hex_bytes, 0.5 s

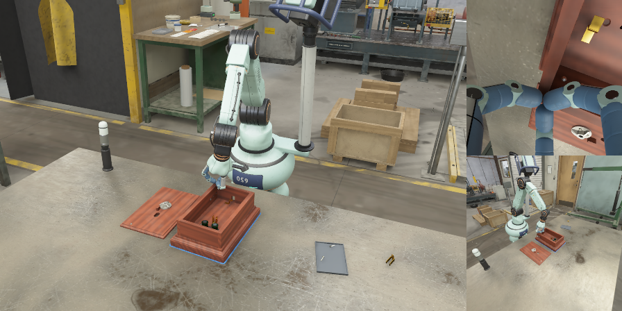R -47 805 1355, -12 94 33, -65 17 -74, 5, tips 0 -11 133, 7 4 130, -10 6 133. Base. Camera 907, 1 45 89, 100 -2 0

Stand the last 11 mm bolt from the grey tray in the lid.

81E80D7FB800800800F4980080080080D808808800800800800800800
